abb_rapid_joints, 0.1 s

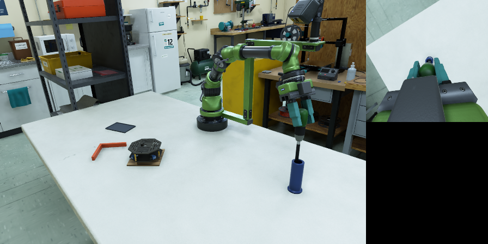R joints -54 48 43 47 -60 81 -9, 201 604 258, 15 42 -90, 95 -32 1, 38. Camera 946 965 590, -56 -73 -38, -77 63 -6
MoveAbsJ [-54.4,47.7,43.2,47.0,-60.1,80.9,-9.1], vmax, fine, tool0;
g_MoveTo 37.7;

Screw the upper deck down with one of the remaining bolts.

MoveAbsJ [-52.4,45.2,44.0,51.9,-59.0,78.8,-7.0], vmax, fine, tool0;
g_MoveTo 0.5;
